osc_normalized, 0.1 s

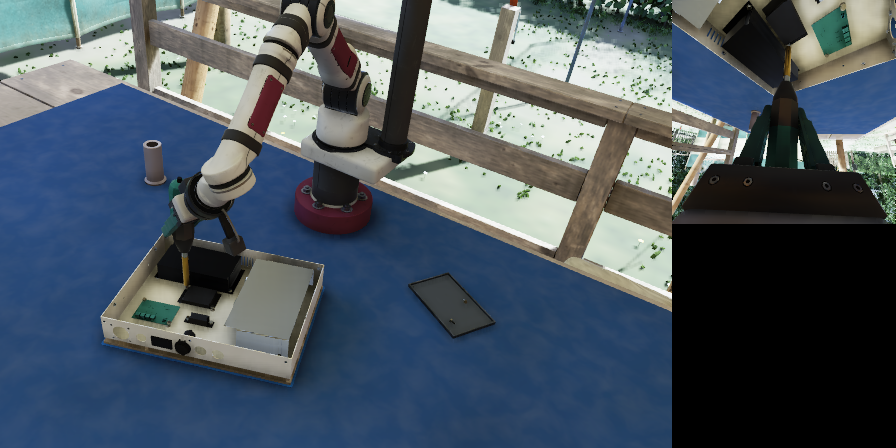R 392 -65 152, -21 -62 -76, 95 -31 0, 34. Camera 969 546 768, -71 -39 -58, -54 84 9

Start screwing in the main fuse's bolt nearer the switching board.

[0.033, 0.025, 0.031, 0.008, -0.001, 0.054, 1.00]
